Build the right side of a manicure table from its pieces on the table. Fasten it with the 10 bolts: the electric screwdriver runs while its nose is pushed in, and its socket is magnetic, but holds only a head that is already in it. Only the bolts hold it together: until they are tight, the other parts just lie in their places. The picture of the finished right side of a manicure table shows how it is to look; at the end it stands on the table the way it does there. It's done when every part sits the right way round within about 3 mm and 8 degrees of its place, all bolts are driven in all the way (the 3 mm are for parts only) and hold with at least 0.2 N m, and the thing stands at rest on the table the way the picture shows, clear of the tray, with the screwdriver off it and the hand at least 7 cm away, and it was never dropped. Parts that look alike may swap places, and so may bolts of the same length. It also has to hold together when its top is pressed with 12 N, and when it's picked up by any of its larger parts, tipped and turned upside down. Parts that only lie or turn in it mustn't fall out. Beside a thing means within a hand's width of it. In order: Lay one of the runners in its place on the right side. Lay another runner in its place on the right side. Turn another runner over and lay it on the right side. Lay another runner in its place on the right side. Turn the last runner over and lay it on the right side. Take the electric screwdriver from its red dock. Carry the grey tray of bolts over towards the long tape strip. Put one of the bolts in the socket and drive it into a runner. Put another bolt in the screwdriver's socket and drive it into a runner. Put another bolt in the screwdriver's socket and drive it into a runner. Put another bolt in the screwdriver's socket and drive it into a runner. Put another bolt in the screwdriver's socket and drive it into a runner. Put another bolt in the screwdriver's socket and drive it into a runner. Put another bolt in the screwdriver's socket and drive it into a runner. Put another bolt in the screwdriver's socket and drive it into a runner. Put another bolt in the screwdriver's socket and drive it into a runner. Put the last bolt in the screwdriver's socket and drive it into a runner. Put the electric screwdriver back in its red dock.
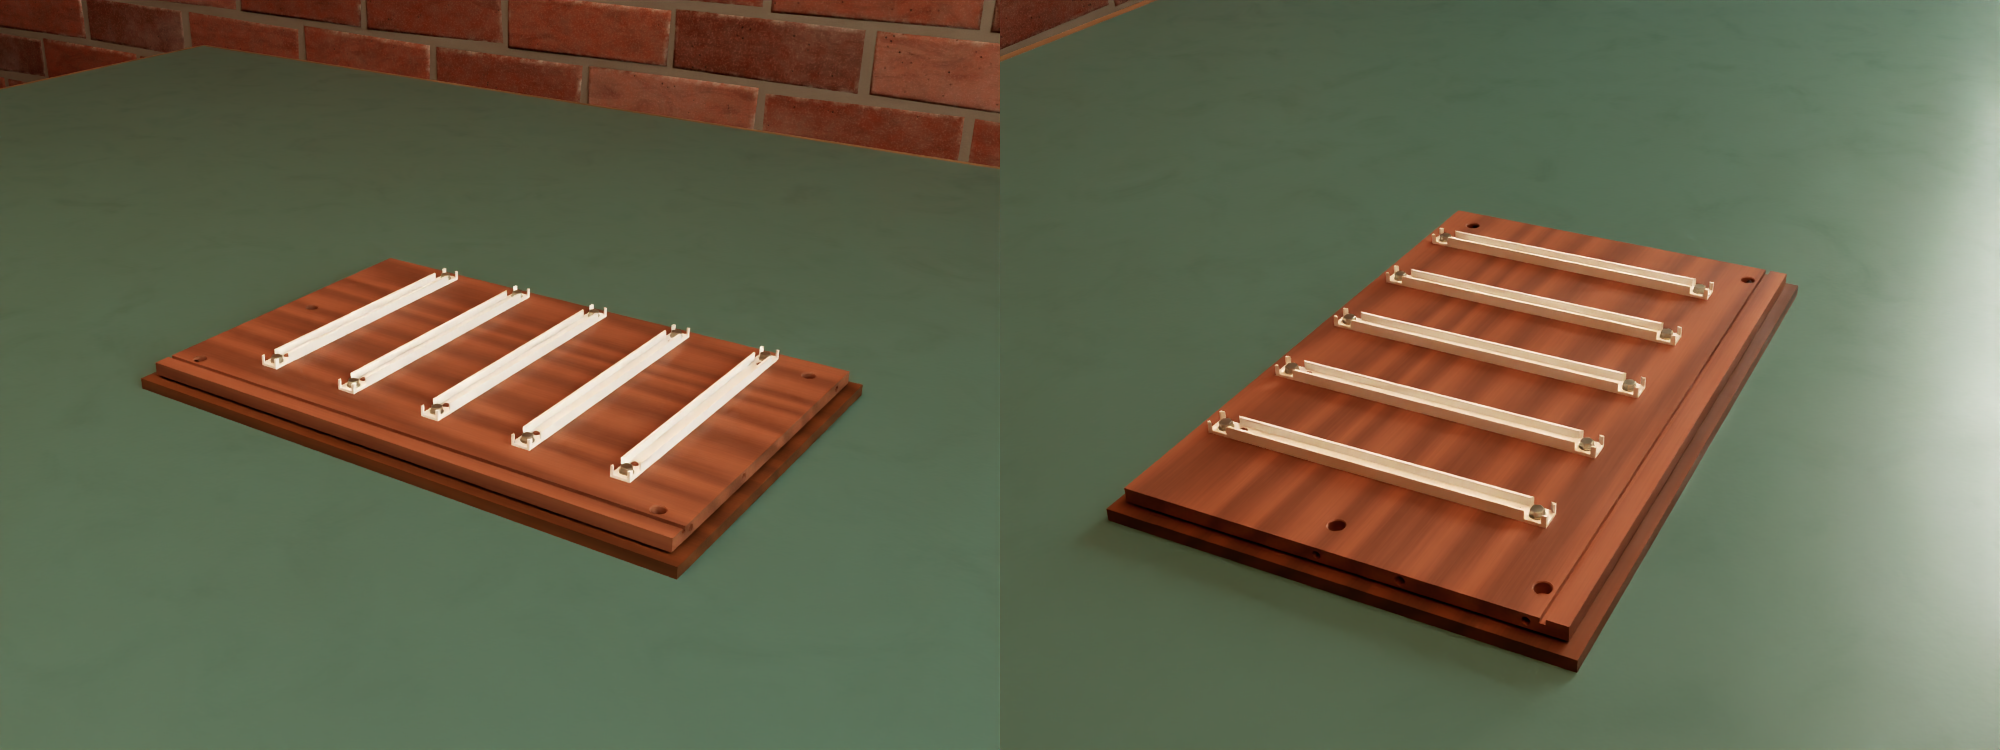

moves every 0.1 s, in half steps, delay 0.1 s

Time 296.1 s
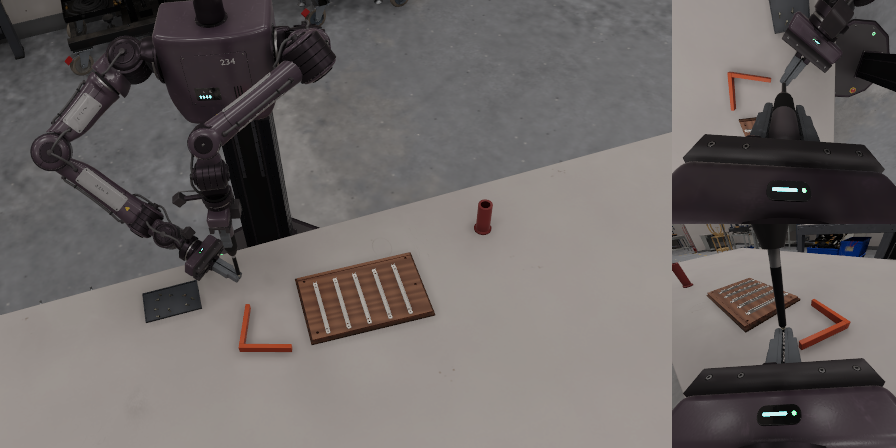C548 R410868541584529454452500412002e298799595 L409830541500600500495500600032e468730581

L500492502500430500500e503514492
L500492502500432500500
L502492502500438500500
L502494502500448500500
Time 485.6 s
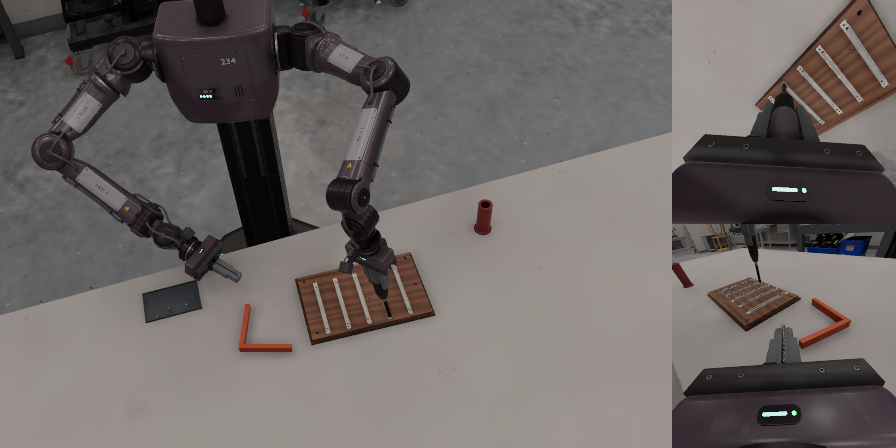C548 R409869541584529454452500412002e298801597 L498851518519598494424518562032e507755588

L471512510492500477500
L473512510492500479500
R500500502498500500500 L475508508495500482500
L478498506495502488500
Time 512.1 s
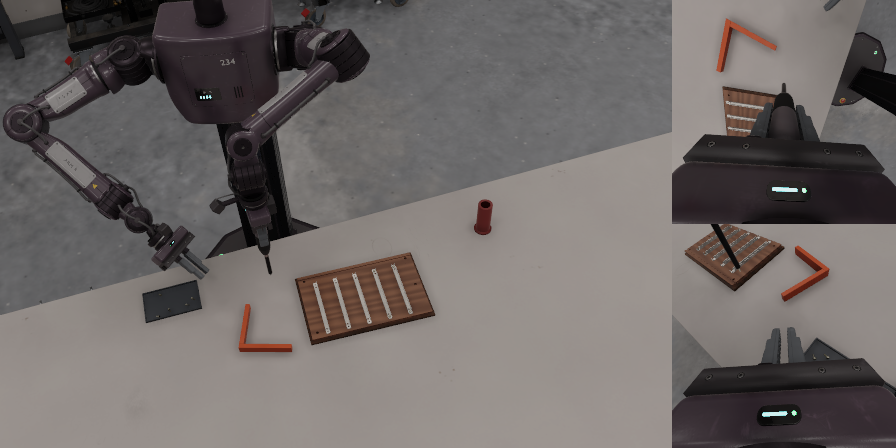C548 R385870546567565464447508416010e284784605 L432834544499600499464501593032e488733585

R426514500534510545488 L598510516500442500500e581534532
R426514500534510545500 L598508516500454500500
R426514500532512548500 L598510516502470500500
R428514502528512546500 L598508516500484500500
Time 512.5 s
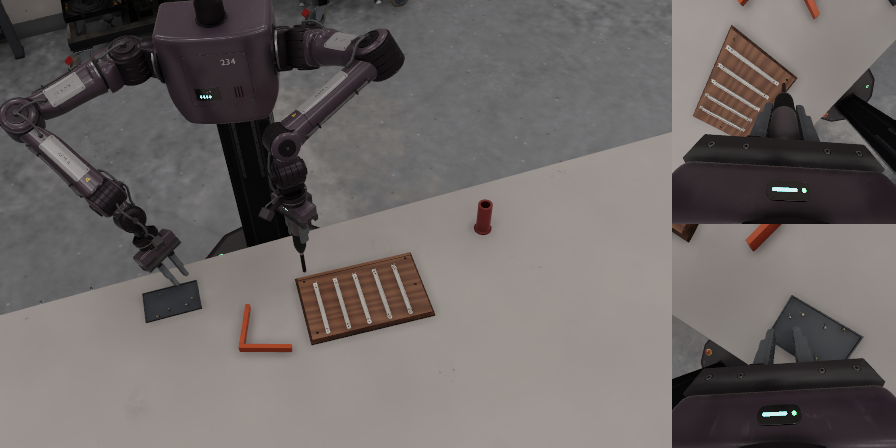C548 R368874546538590480437510423024e287777599 L454838547499600499427500568032e506739593

R432514502526510544500 L595504514500494500500
R444516503521510536500 L585504513
R462518501514508527500 L571508510e535526533
R478520502509504517500 L549512508
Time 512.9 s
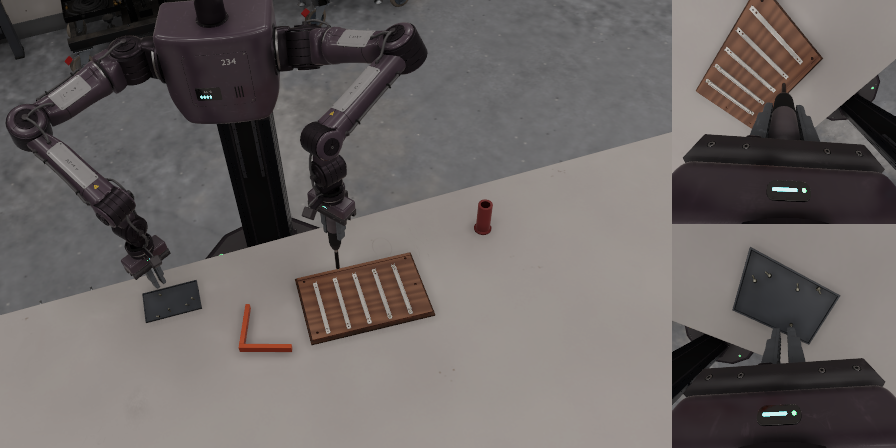C548 R354878546507600497429503430009e296774588 L475840549499600499422500563032e519744604

R490518503 L529516506
R494514502502500502500 L512514503
R496508502 L502512504
L498510504
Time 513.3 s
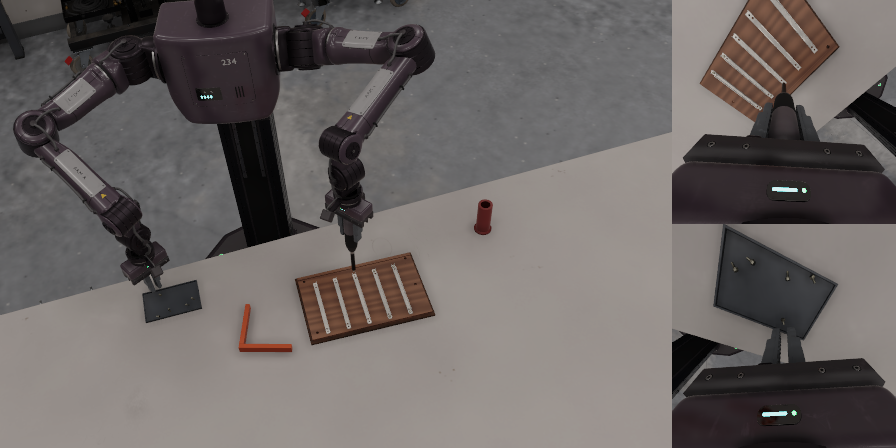C548 R351882546499600501428500431009e300776585 L483844550499600499422500563032e523748608

L498508504
L500504502
L500502502
R500498502
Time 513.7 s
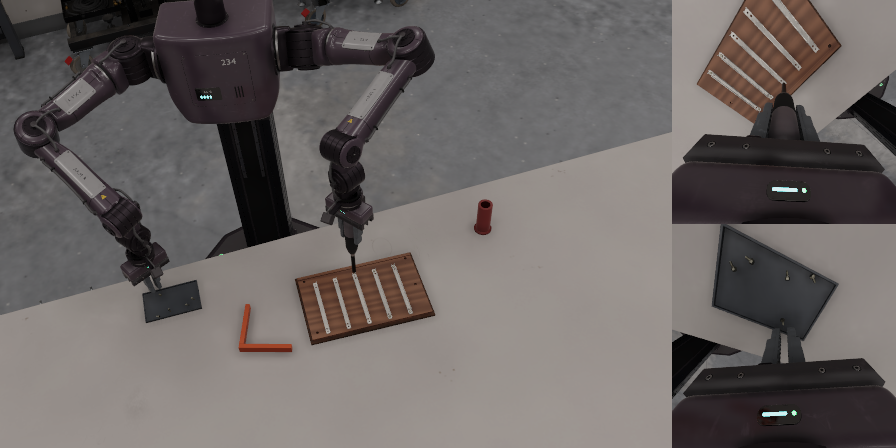C548 R351882546499600502428500431009e300776585 L483846550499600499422500563032e523749607

hold
hold
hold
hold
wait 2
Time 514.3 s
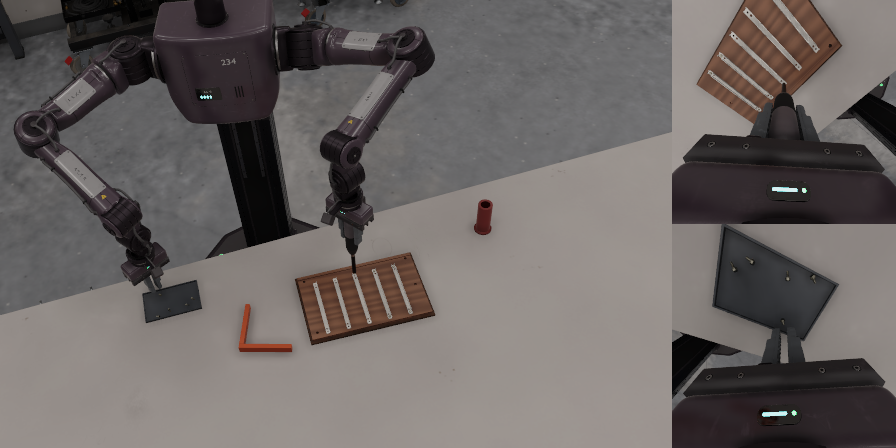C548 R351882546499600501428500431009e300776585 L483847550499600499422500563032e523749607

hold
hold
hold
hold
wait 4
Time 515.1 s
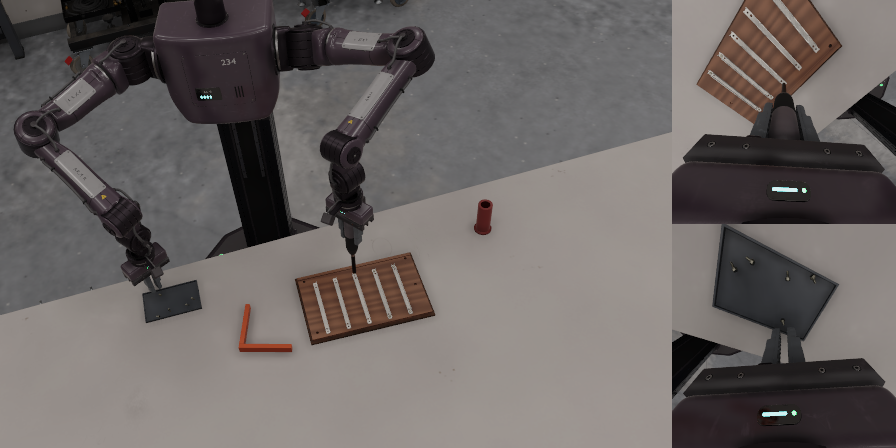C548 R351882546499600501428500431009e300776585 L483847550499600499422500563032e523749607

hold
hold
hold
hold
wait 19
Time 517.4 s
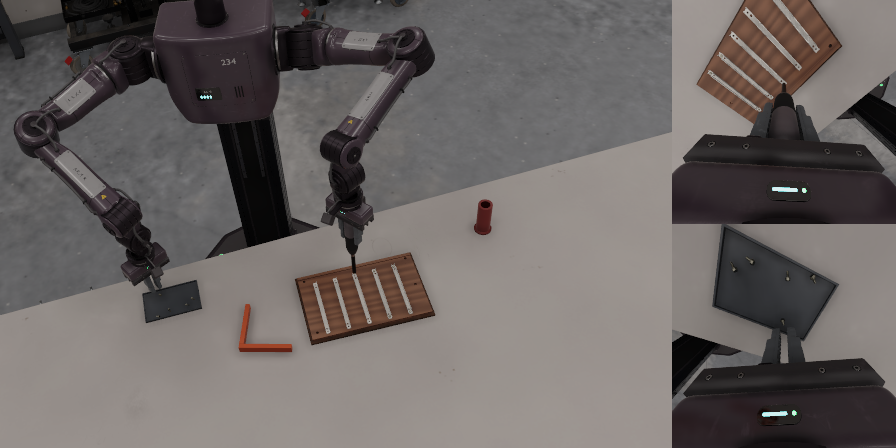C548 R351882546499600501428500431009e300776585 L483847550499600499422500563032e523749607

hold
hold
hold
hold
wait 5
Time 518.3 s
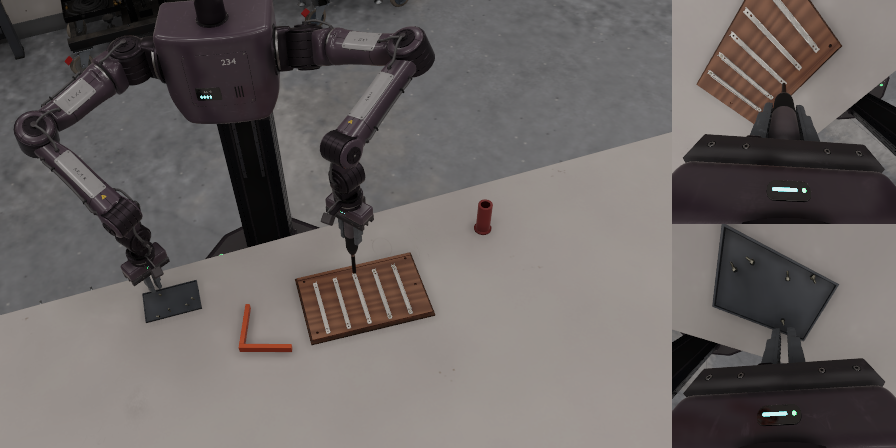C548 R351882546499600501428500431009e300776585 L483847550499600499422500563032e523749607

hold
hold
hold
hold
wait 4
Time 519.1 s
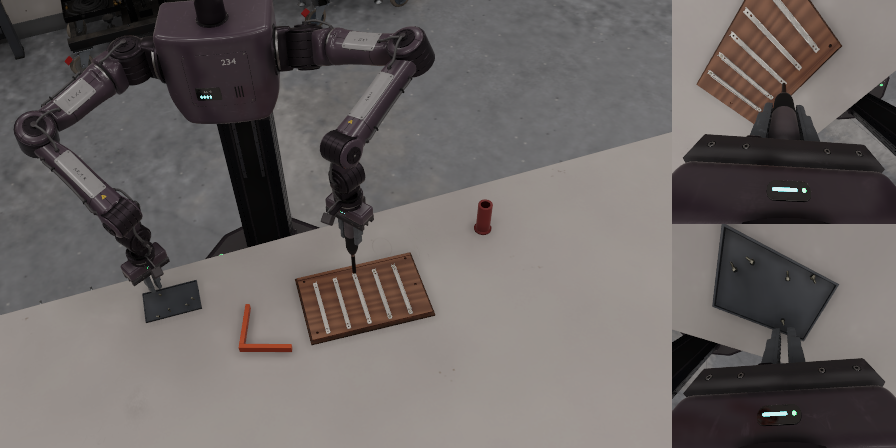C548 R351882546499600501428500431009e300776585 L483847550499600499422500563032e523749607

hold
hold
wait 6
R502500500
R504500498500496500500 L500500502
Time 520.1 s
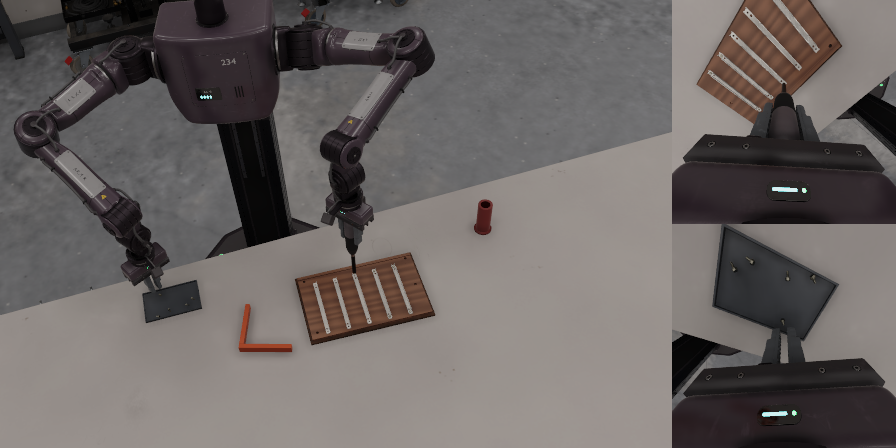C548 R351882546499600501428500431009e300776585 L483847550499600499422500563032e523749607

R506502496500492500500 L498504502
R507506493498490500500 L498506502
R509508493498490500500 L498506502e500512494
R509510493500492500500 L498504502
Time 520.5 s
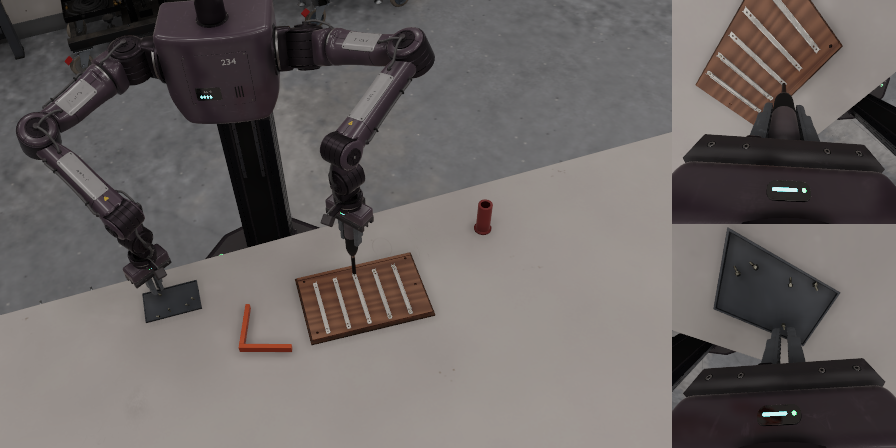C548 R352883545499600501431500427009e302776583 L483848550499600499422500563032e523750607

R506510496500494500500 L500502502
R502510498500496500500
R500508502
R500506502
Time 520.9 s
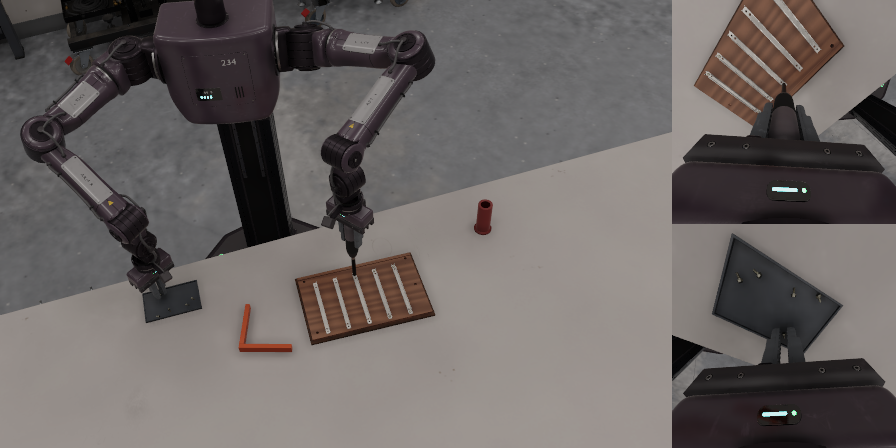C548 R354886543499600501435500424009e304778582 L483849550499600500422500563032e523751607

R498504502
R498502502
R500502502
R500500502500500500497
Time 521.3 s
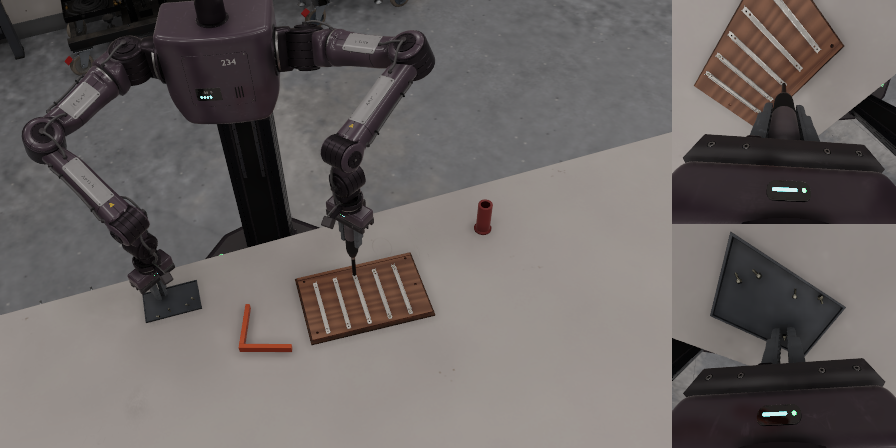C548 R354887543499600501435500424009e305778582 L483849550499600499422500563032e523751607

hold
hold
hold
hold
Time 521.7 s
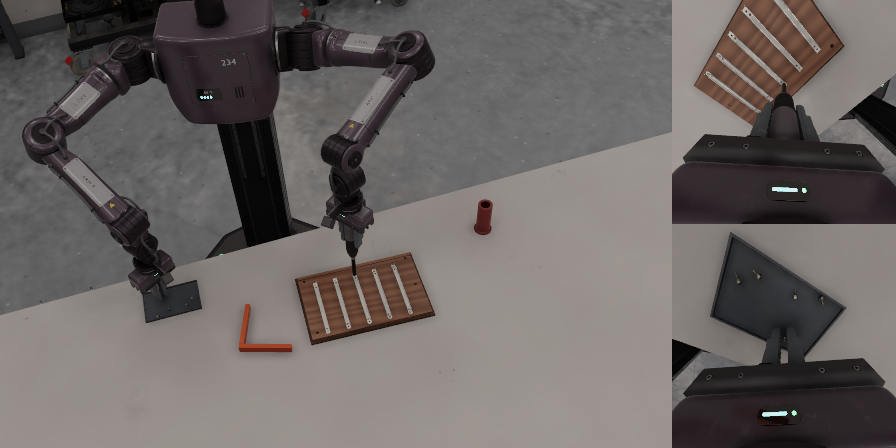C548 R354887543499600501435500424007e305778581 L483849550499600500422500563032e523751607

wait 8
R500498500
hold
R502496496
R503496492
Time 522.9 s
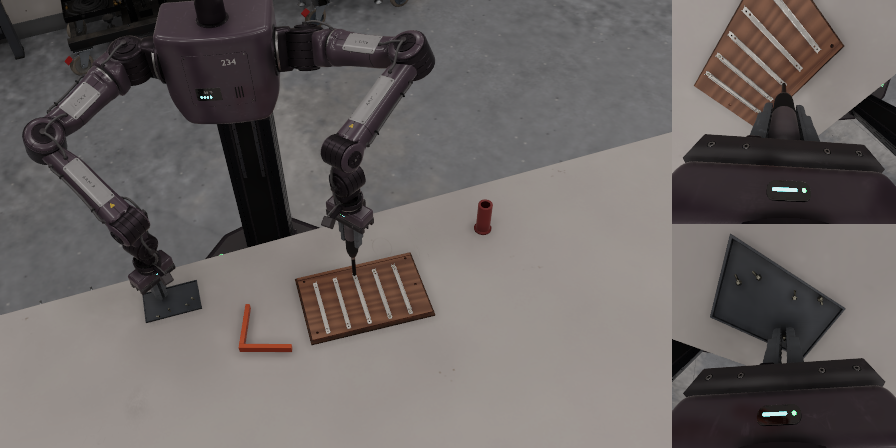C548 R354887543499600501435500424007e305778581 L483849550499600499422500563032e523751607

R503496488
R503498488
R501500492
R500502498
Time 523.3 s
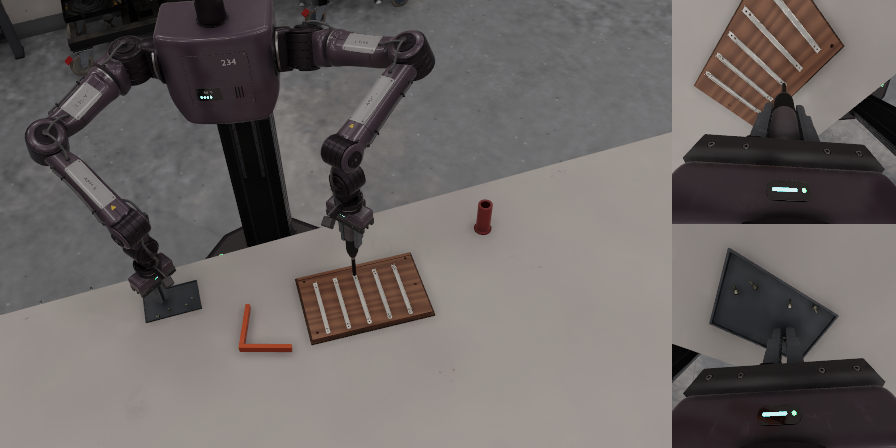C548 R355887540499600501435500424007e307778580 L483849550499600500422500563032e523751607

hold
R500500502500500500504
hold
hold
hold
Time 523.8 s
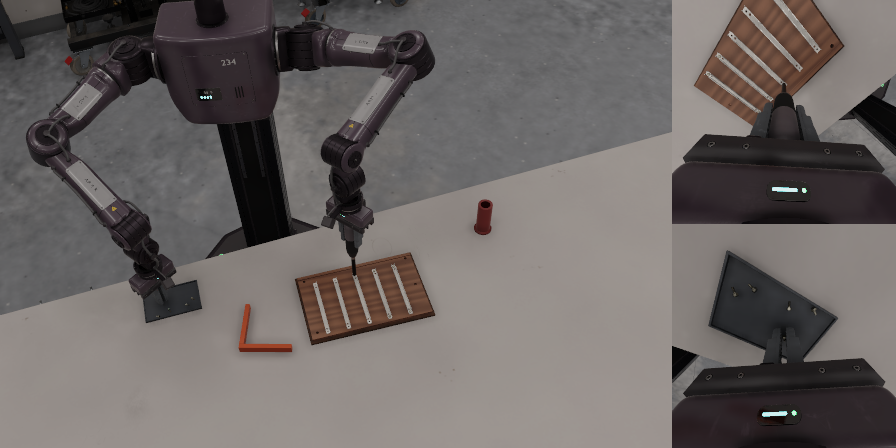C548 R355887539499600501435500424007e307779580 L483849550499600499422500563032e523751607

hold
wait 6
R496498502
R496498504
R495498506
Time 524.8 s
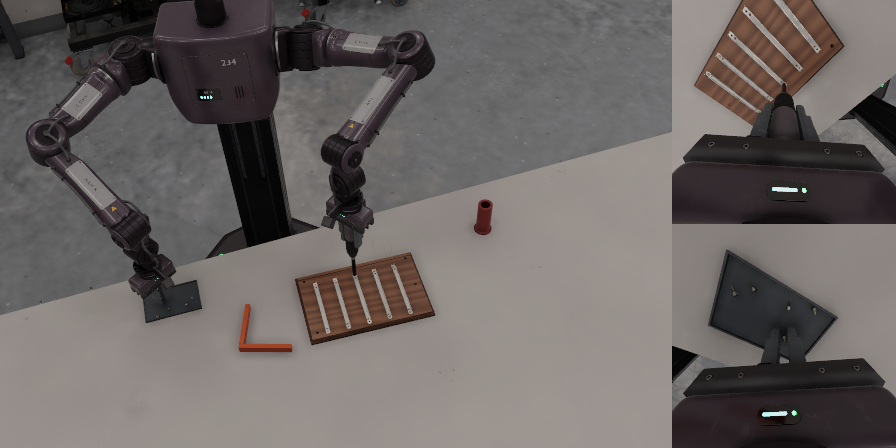C548 R355887540499600501435500424011e307779580 L483849550499600500422500563032e523751607

R491498507
R489498509
R489500511
R491500511
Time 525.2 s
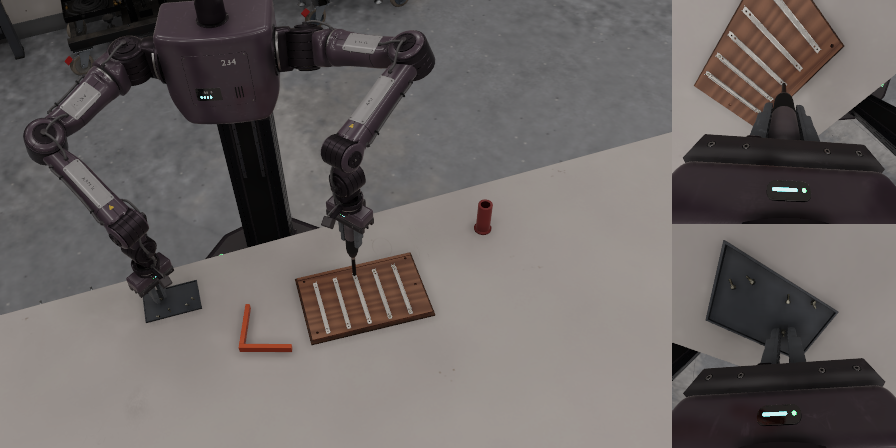C548 R353887541499600501435500424011e306778581 L483849550499600500422500563032e523751607

R493500509
R494500504
R496502504
hold
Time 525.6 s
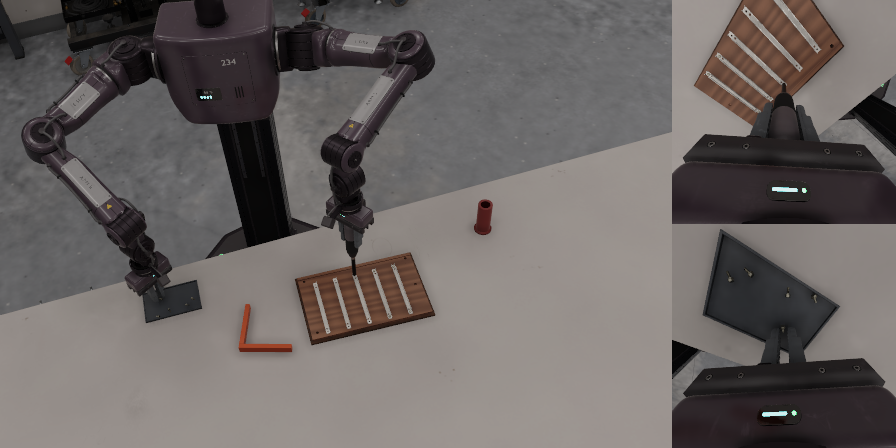C548 R352887542499600501435500424011e304778582 L483849550499600499422500563032e523751607

hold
hold
hold
hold
hold
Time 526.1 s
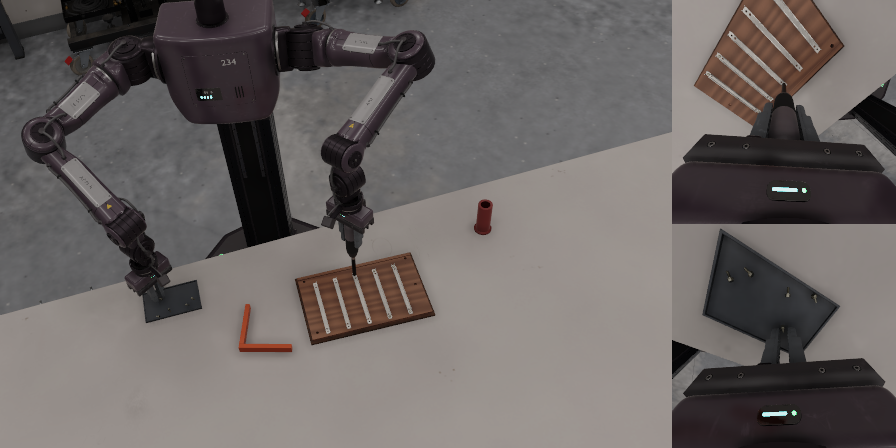C548 R352887542499600501435500424011e304778582 L483849550499600499422500563032e523751607

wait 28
R498498502 L496498502
R498496504
L498500502
R500500502 L498502502
L498504502
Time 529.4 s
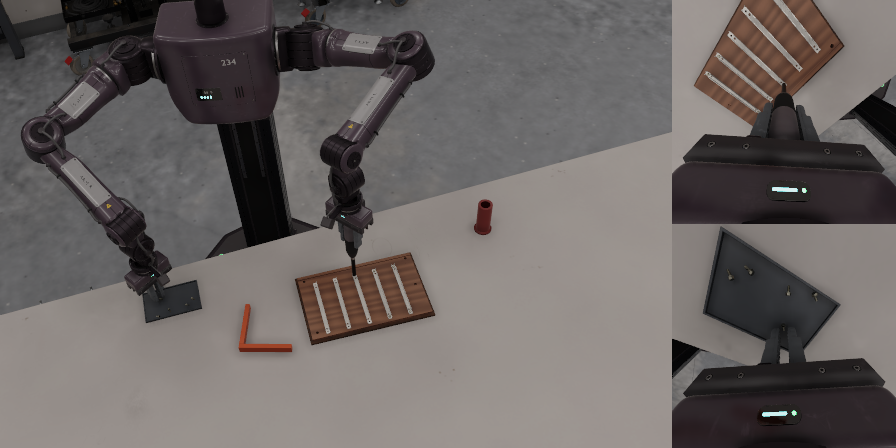C548 R352887542499600501435500424011e304778582 L483849550500600500422500563032e523751606

R500502502 L500506502
R500502500 L500506502
hold
hold
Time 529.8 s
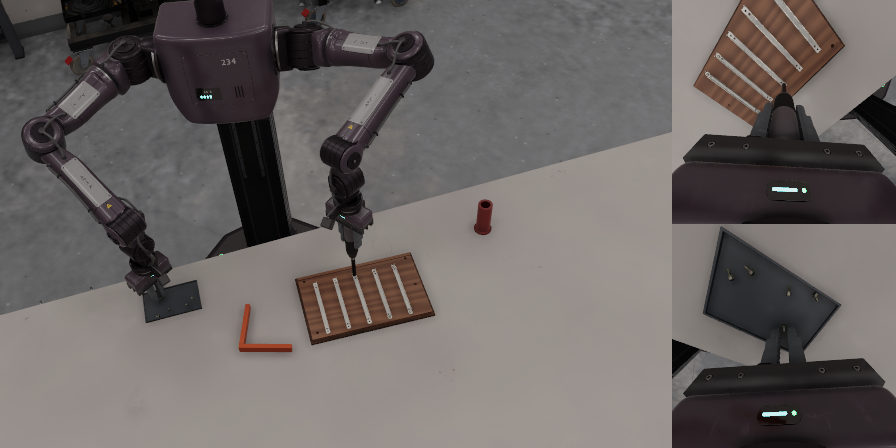C548 R352887542499600501435500424011e304778582 L483850550500600500422500563032e522752606

hold
hold
hold
hold
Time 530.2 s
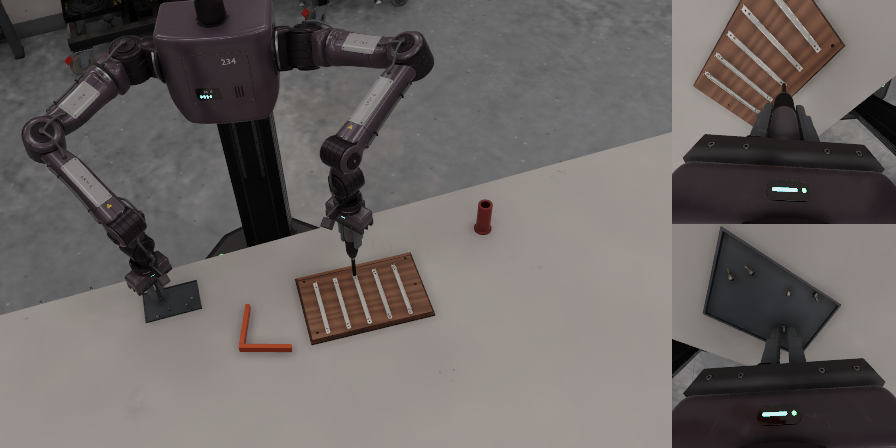C548 R352887542499600501435500424011e304779582 L483850550500600500422500563032e522752606

hold
hold
hold
hold
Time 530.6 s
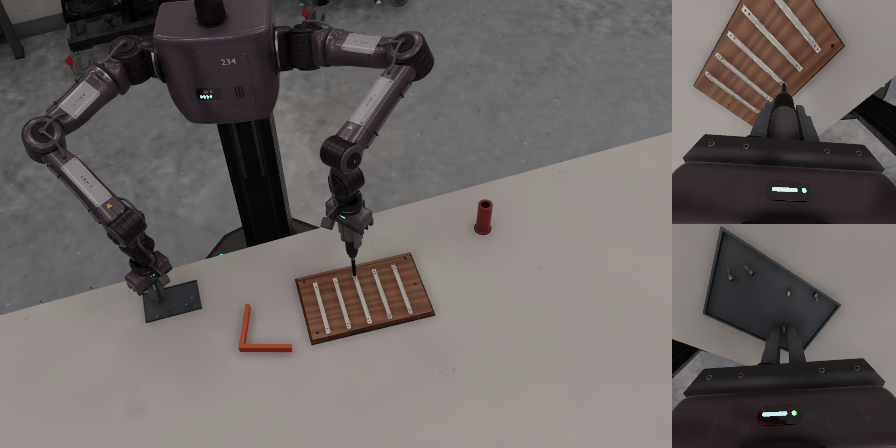C548 R352887542499600501435500424011e304779582 L482850550500600500422500563032e522752606

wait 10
R500502500498500500490
hold
hold
hold
hold
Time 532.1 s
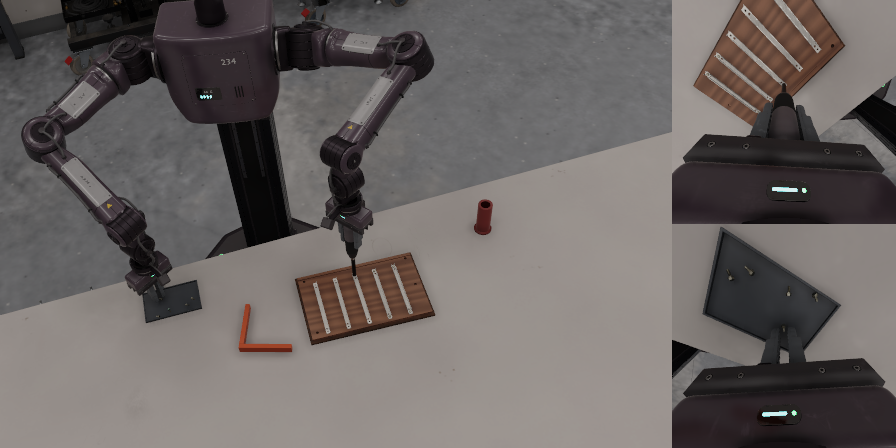C548 R352887542499600501435500424011e304778582 L482850550500600500422500563032e522752606

R498502502500500500500 L500504502
hold
hold
hold
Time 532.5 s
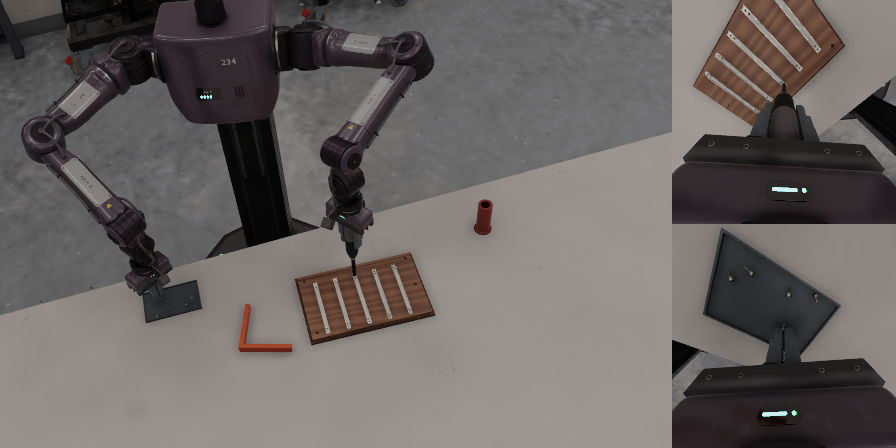C548 R352887542499600501435500424002e304779582 L483850550500600500422500563032e522752606

hold
hold
hold
hold
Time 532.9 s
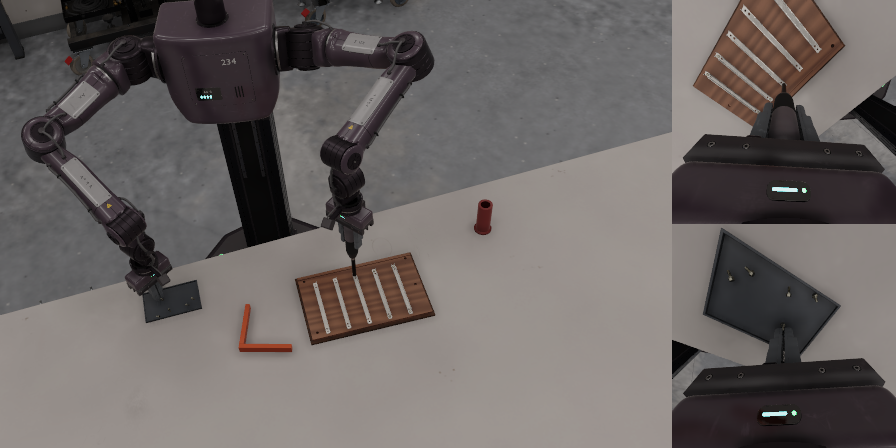C548 R352887542499600501435500424002e304779582 L483850550500600500422500563032e522752606

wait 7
R498500502
R498496502 L498504502
R498488502e504490496 L498506502
R500476502
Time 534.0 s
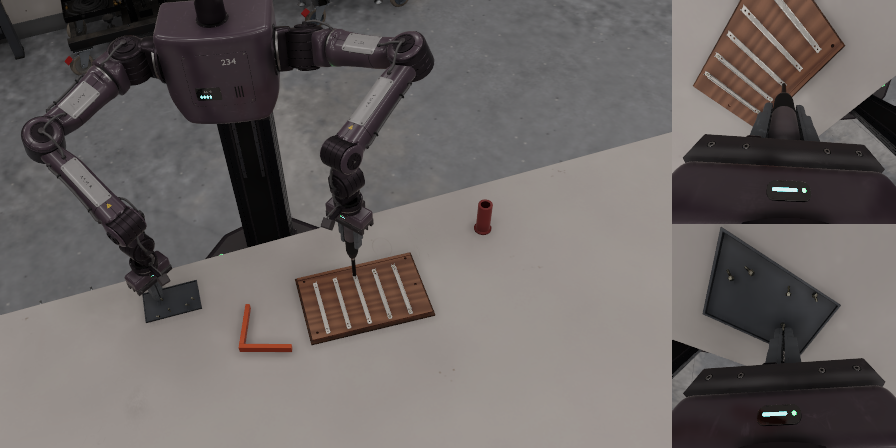C548 R352887542499600501435500424002e304778582 L483850550500600500422500563032e522752606

R502470502498500498500 L498508502
R512466503495498490500
R526468504493496483500 L498508502
R544476502486494473500 L498508502
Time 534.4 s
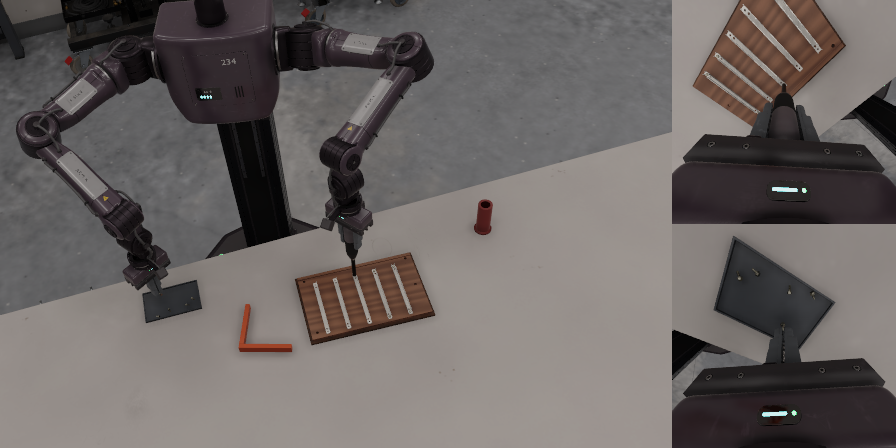C548 R353881542502600499435500424002e301775584 L482851550500600500422500563032e522752605

R560482501479494462500 L498508502
R570486502474492456500
R577488504470492452500
R579486506470492450500
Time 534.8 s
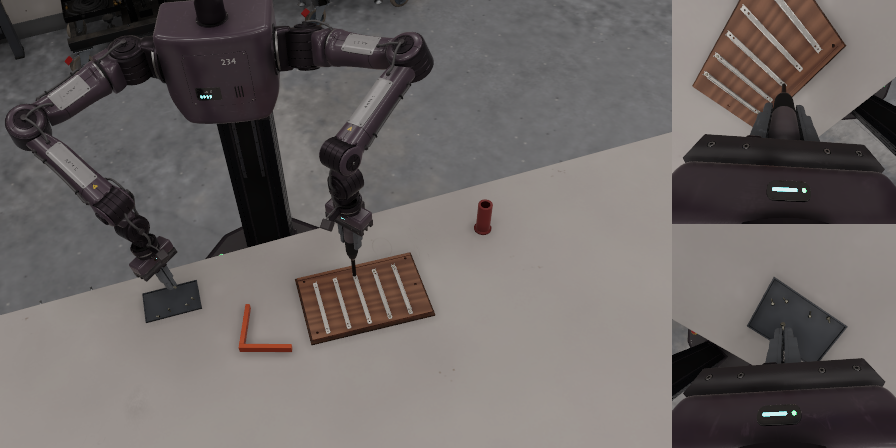C548 R366876543528595486440505420002e292776592 L482851550500600500422500563032e522752605

R579484506468492450500
R577482506466494453500e486530529
R575480506466494453500
R575478506466494453500 L500508502498500502500
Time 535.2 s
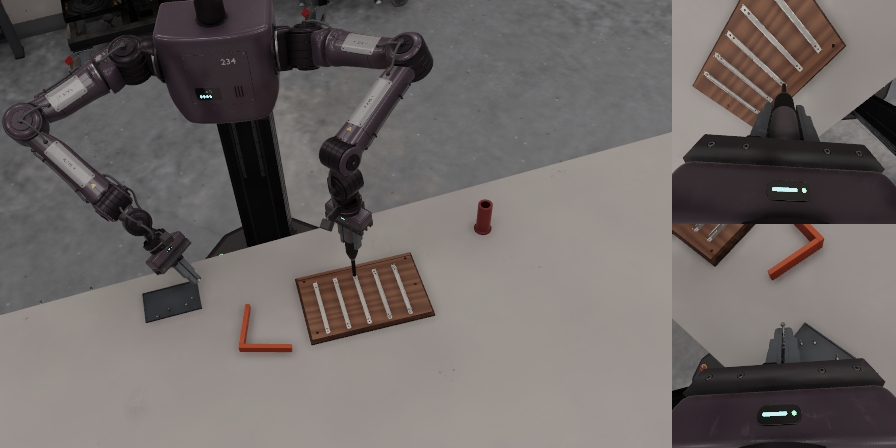C548 R383873544560573468447506415002e287783601 L482851550501600500422501563032e522752605

R571478504468496454500
R568484500471498462500
R566492497475498470500
R557496491484498479500
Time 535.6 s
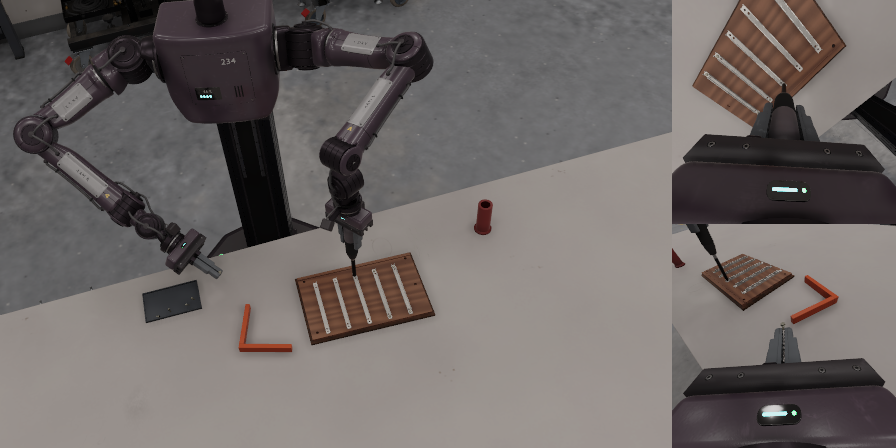C548 R398869544580541456451502413002e290793602 L482851550500600500422501563032e522752605

R545500488491500489500
R531502491496500494500
R520502494
hold
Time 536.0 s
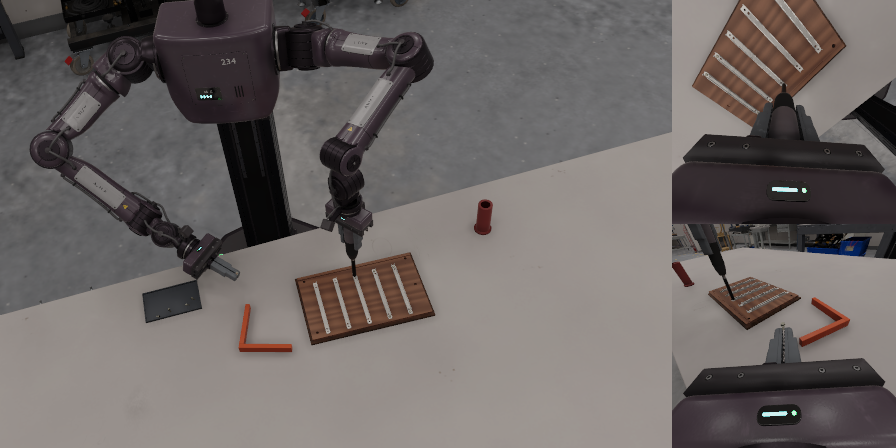C548 R409869542584528454452500412002e297801599 L482851550500600500422500563032e522752605

R502500500
hold
hold
hold
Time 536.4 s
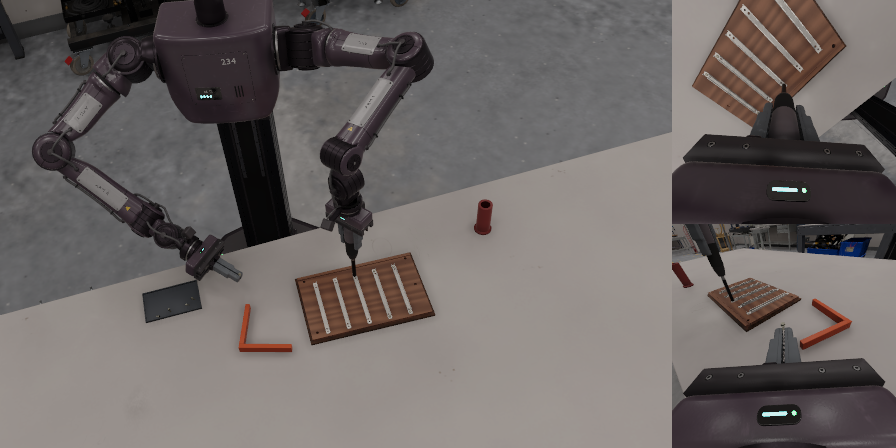C548 R410869541584528454452500412002e298802598 L482851550500600500422500563032e522752605

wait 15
L498504502
L498502502
L494502500500500498500
L488502501499500492500
L480502500501500486500
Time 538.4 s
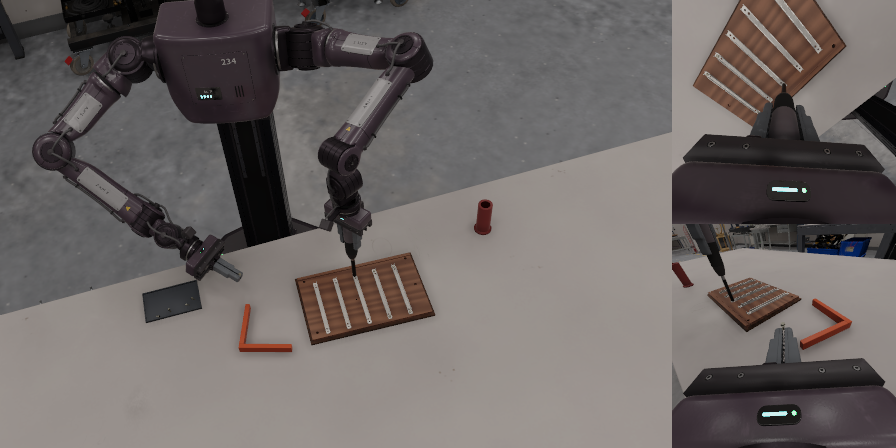C548 R410869541584528454452500412002e298802598 L482851550502600500422502563032e522752605

L474502498500500480500
L470506496502500476500
L468508497502500476500
L468510499502500476500
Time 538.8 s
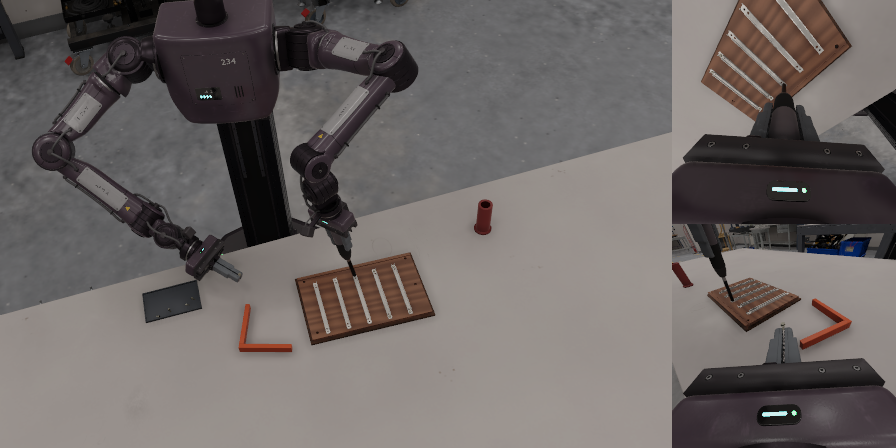C548 R410869541584528454452500412002e298802598 L476851549519598502423514563032e512749594

L468510499502500476500e419494442
L472508500502502478500e416486451
L476504500501500482500e423486464
L480494502499500490500e444484480
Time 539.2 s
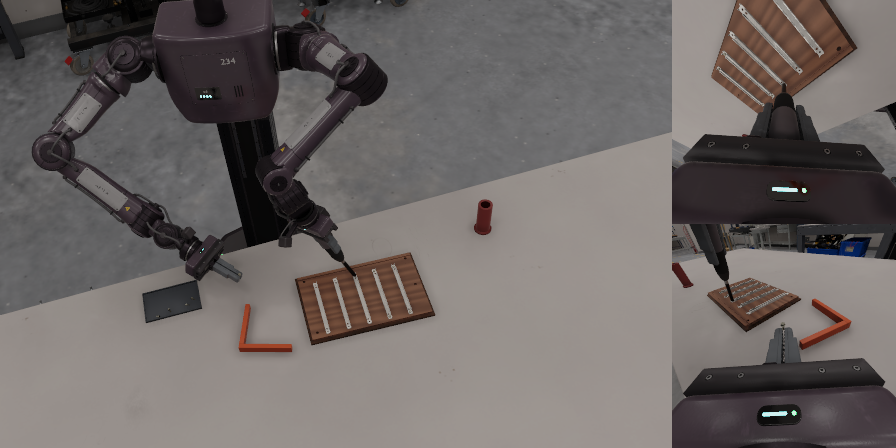C548 R410869541584528454452500412002e298802598 L470853549538592504428527563032e494747581

L480478500
L472460498499500508500e495476506
L462450497497500516500
L445438494496500526500
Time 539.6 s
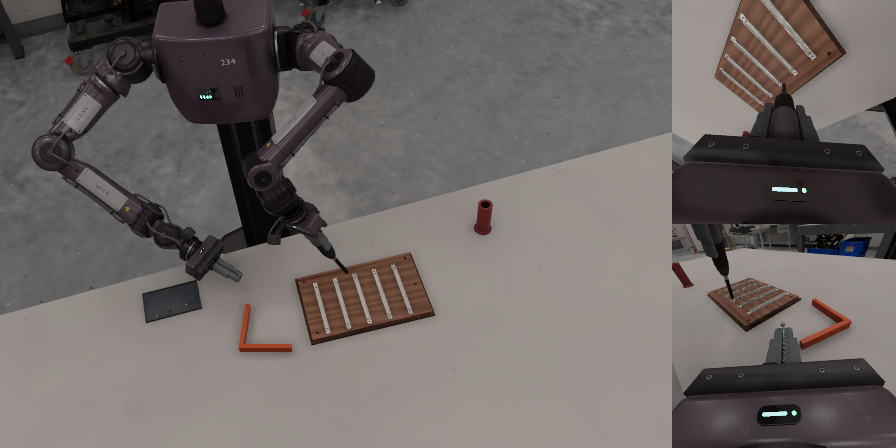C548 R410869541584528454452500412002e298802598 L464847548537593504427527563032e487742580

L429430496497500532500
L423428494497500534500e522476524
L421432490497500534500
L415444489496500528500
